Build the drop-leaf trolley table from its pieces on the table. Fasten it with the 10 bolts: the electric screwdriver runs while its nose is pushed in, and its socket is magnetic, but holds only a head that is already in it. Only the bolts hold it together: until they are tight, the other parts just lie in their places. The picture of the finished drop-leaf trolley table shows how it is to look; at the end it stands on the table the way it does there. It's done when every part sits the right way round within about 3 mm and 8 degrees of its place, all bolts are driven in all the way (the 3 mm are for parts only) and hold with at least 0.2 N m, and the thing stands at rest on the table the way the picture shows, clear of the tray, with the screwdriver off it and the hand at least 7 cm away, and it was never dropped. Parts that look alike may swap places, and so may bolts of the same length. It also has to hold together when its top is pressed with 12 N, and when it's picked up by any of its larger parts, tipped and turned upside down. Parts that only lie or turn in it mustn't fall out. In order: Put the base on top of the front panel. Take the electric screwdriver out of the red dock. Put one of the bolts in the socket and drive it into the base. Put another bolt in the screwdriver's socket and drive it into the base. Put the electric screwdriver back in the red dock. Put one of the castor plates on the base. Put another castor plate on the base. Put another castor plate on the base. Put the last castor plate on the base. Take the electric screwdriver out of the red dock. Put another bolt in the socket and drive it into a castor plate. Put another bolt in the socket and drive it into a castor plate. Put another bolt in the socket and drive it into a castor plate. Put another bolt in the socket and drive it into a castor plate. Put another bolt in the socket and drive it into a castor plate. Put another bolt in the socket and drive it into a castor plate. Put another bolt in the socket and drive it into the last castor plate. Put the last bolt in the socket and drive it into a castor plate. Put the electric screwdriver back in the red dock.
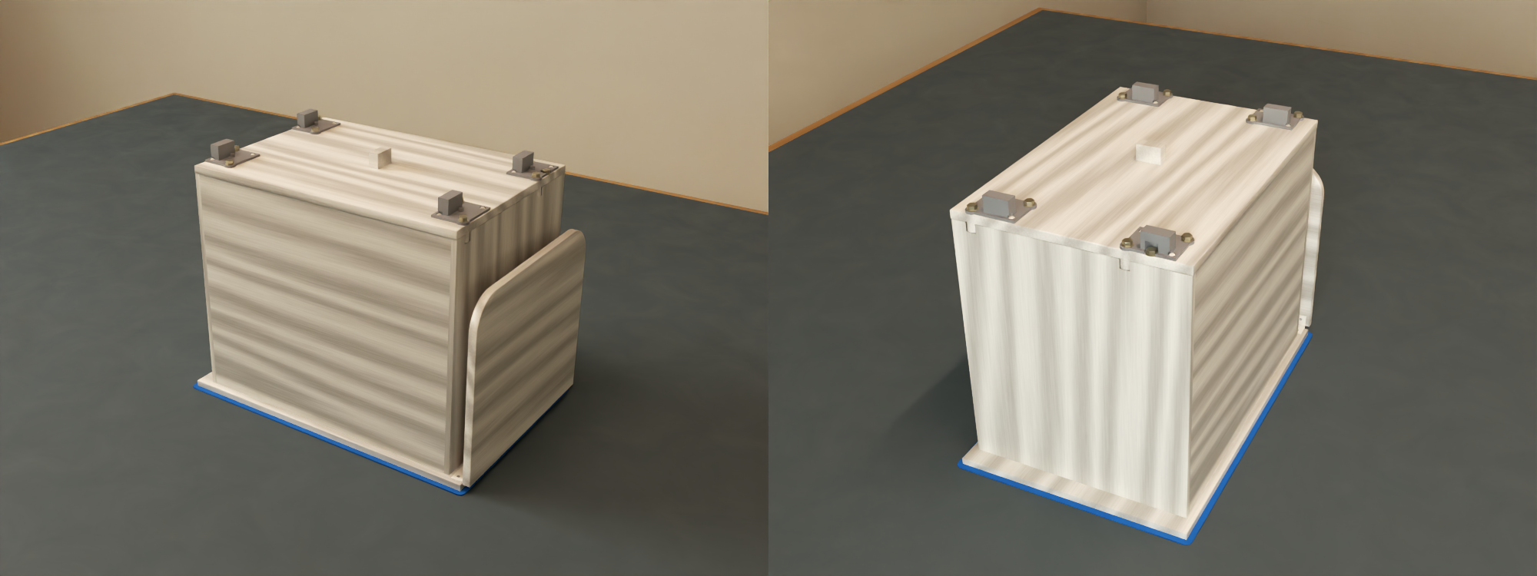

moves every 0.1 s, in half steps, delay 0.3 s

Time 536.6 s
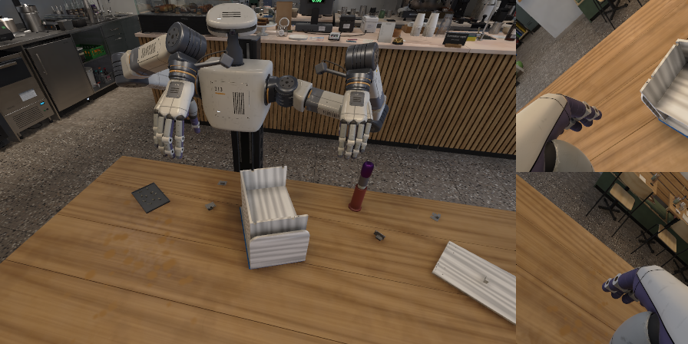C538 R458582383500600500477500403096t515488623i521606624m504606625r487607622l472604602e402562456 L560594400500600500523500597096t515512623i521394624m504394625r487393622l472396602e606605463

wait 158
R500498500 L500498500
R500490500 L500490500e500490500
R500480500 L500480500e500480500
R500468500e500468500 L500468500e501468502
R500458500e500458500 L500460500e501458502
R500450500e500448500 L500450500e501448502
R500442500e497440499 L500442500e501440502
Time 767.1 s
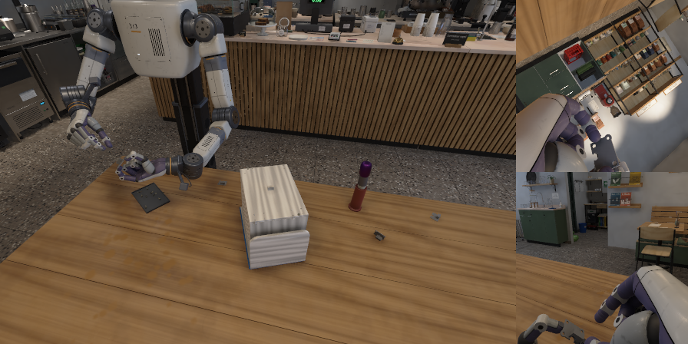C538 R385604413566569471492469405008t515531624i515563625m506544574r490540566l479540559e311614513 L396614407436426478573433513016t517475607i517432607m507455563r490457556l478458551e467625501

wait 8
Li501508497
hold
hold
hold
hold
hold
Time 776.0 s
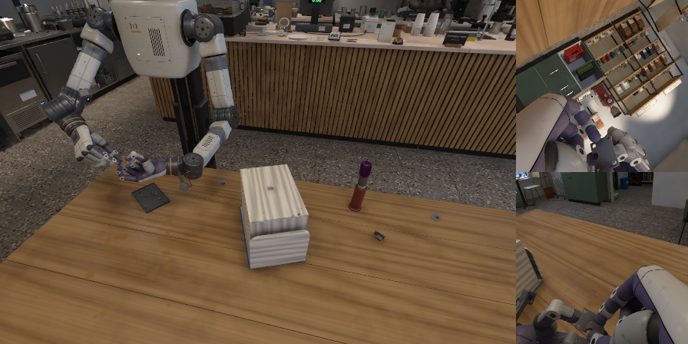C538 R393614408569573506517493402000t515537623i516557625m507544566r490541559l478541553e313604497 L396614407436426478573433513016t516474607i517432607m507455563r490457556l478458551e467625501

Lt500497499i500502499
Lt500501500i500499500
Lt500504500i500497500
Lt499506500i499494500
Lt500507500i499493500m500501505r500502504l500502504
Lt500504500m500502507r500501503l500501503
Lm500501509r500502507l501502506
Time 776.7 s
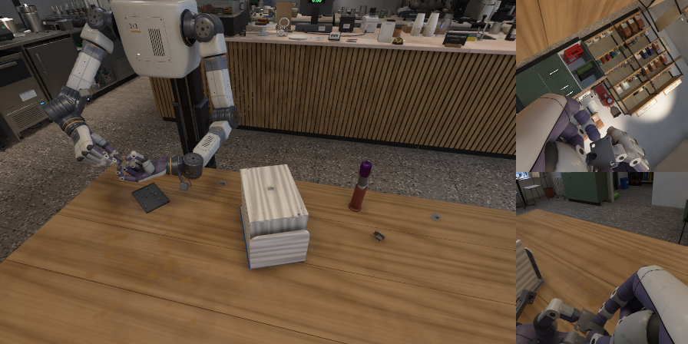C538 R393614408569573506517493402000t515537623i516557625m507544566r490541559l478541553e313604497 L396614407436426479573433513021t516478607i517429607m507455563r490457556l478458551e467625501

Lt499505502i499495503r500500504l500500503
Lm500499504r500500504l500500503
Lt499504502r500500502l500500502
Lr500500502
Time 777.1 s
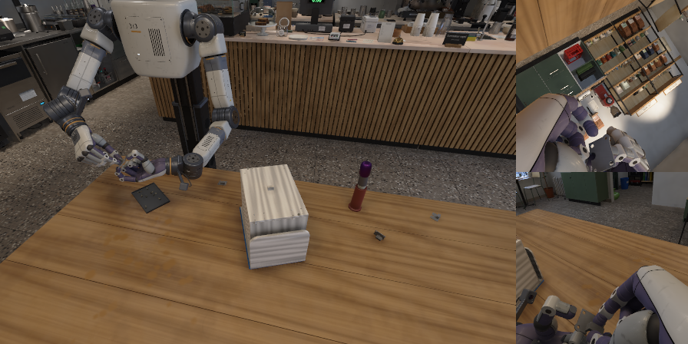C538 R393614408569573506517493402000t515537623i516557625m507544566r490541559l478541553e313604497 L396614407436426479573433513028t516482607i516423608m507457572r490459562l478460556e467625501

Lm500500501
Lr500501501l500500501
L501502502r500501501
L508508503r500501501l501501501
L515516504
L525526507
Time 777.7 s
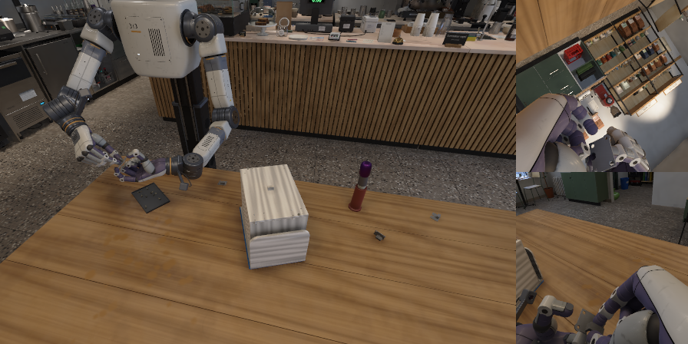C538 R393614408569573506517493402000t515537623i516557625m507544566r490541559l478541553e313604497 L396614407436426479573433513033t515486609i515420610m507456574r490459565l478460559e467625501

L528532510
L528532510
L521526508
L512516503
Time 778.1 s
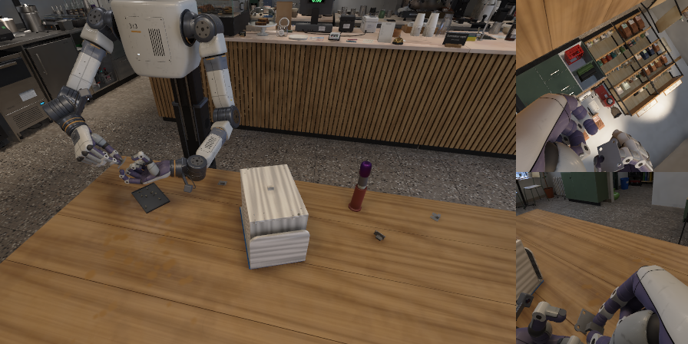C538 R393614408569573506517493402000t515537623i516557625m507544566r490541559l478541553e313604497 L400619409436426478573433513033t515486609i515420610m507456574r490460566l479461559e469626503

hold
L500500500
hold
hold
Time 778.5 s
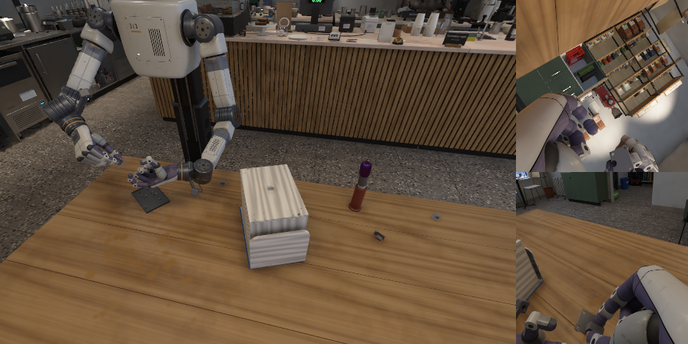C538 R393614408569573506517493402000t515537623i516557625m507544566r490541559l478541553e313604497 L403623410436426479573433513033t515486609i515420610m507456574r490460566l479461559e469626504

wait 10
R496494500 L500494500
R484484498501500502500 L500482500
R470474500502502504500 L501470502
R453468507502506510500 L499458503
R437466516501508517500 L498448501
R422460520501512523500 L500436500
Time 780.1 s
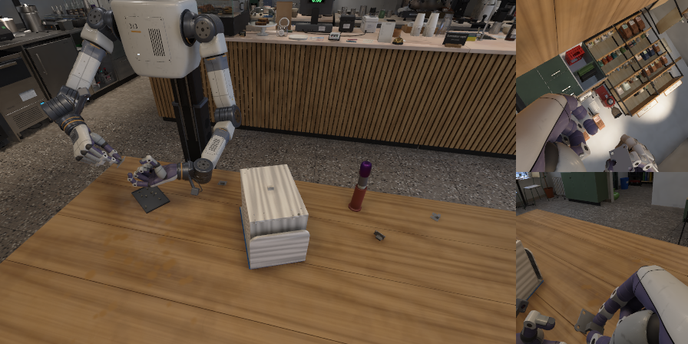C538 R391612408568573506517493402000t515537623i516557625m507544566r490541559l478541553e311603496 L403620410436426478573433513033t515486609i515420610m507456574r490460566l479461559e470626504

R411458525502514525500 L502430499
R405460527505514526500 L500424500
R402464531505512526500e434456519 L500422500
R402466531505512526500 L500420500
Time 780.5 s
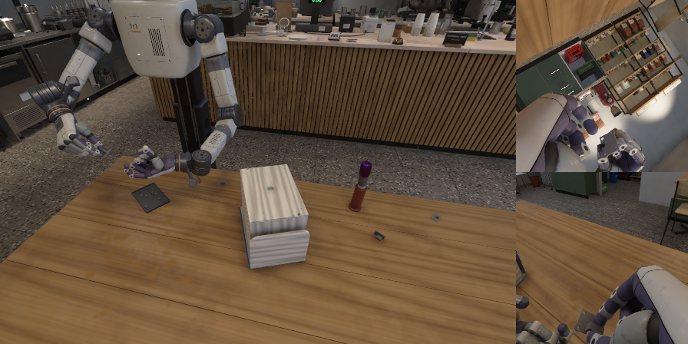C538 R378605411559581503510496401000t515537623i516557625m507544566r490541559l478541553e301598498 L403609410436426479573433513033t515486609i515420610m507456574r490460566l479461559e474625504

R401468533504512524500 L500424500
R400470536504512524500 L500430500
R402474540504512524500 L500440500
R405478543503510523500 L500448500
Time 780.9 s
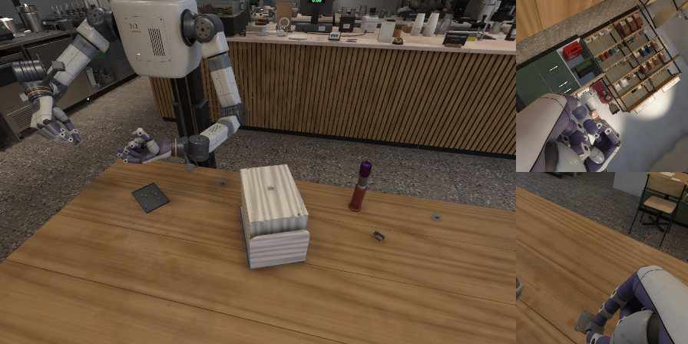C538 R357598417544590500501499400000t515537623i516557625m507544566r490541559l478541553e289589503 L403594410436426478573433513033t515486609i515420610m507456574r490460566l479461559e478623502

R405482547503510523500 L502456499
R406486549502510521500 L500466500
R408488550502510521500 L500476500
R409490552502510521500
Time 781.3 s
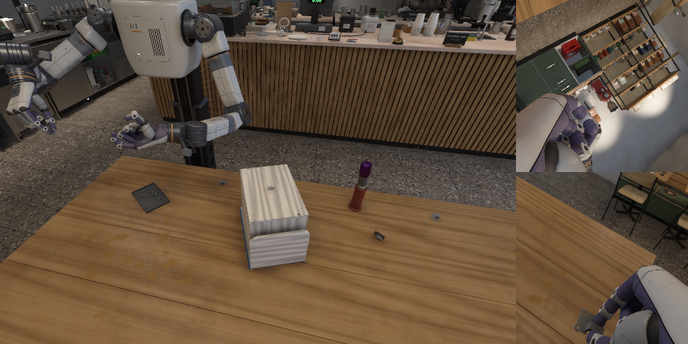C538 R337593425529596498493500400000t515537623i516557625m507544566r490541559l478541553e278582512 L403582410436426478573433513033t515486609i515420610m507456574r490460566l479461559e481621499

R410490554504510520500
R411494556503510518500
R417496555503510516500 L500500500
R427500548502508514500
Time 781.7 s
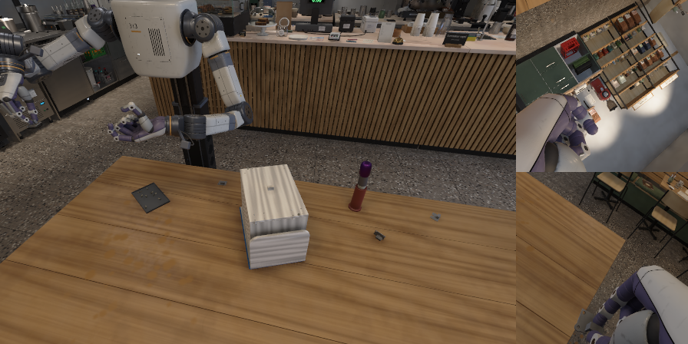C538 R318591435514599498486500401000t515537623i516557625m507544566r490541559l478541553e270575525 L403578410436426478573433513033t515486609i515420610m507456574r490460566l479461559e482620497

R441498540501506513500
R458500529502504510500
R475500517
hold
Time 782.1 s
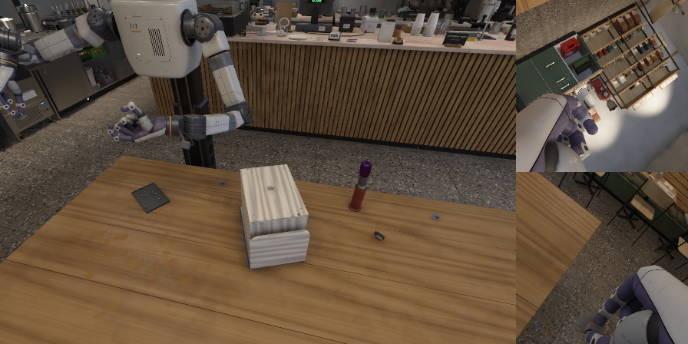C538 R302591446503600499479500402000t515537623i516557625m507544566r490541559l478541553e264567540 L403578410436426479573433513033t515486609i515420610m507456574r490460566l479461559e482620497

R496500502
hold
hold
hold
